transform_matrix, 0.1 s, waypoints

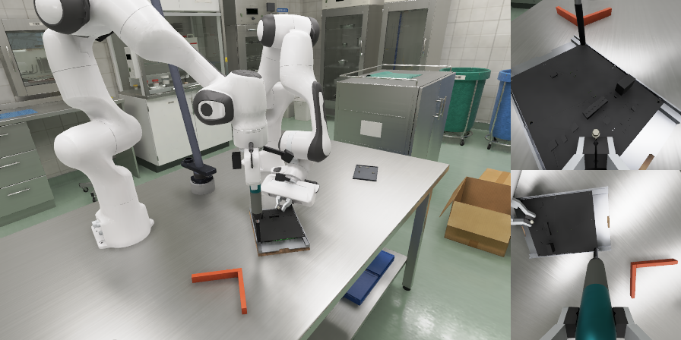R 437 -132 223, 0 1 -100, 70 -71 -1, 31. L 383 44 36, 14 -81 -57, -99 -17 0, 2. Camera 964 -655 585, -64 65 -41, 73 69 -5
right matrix: 0.712 0.702 -0.001 0.437 0.702 -0.712 0.013 -0.132 0.008 -0.010 -1.000 0.223; gripper: 0.031
left matrix: 0.092 -0.985 0.143 0.383 -0.559 -0.170 -0.812 0.044 0.824 -0.005 -0.566 0.036; gripper: 0.002

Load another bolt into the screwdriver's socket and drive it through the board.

right matrix: 0.719 0.694 -0.002 0.437 0.694 -0.719 0.010 -0.132 0.005 -0.009 -1.000 0.222; gripper: 0.000
left matrix: 0.102 -0.985 0.142 0.383 -0.563 -0.175 -0.808 0.044 0.820 0.002 -0.572 0.032; gripper: 0.000
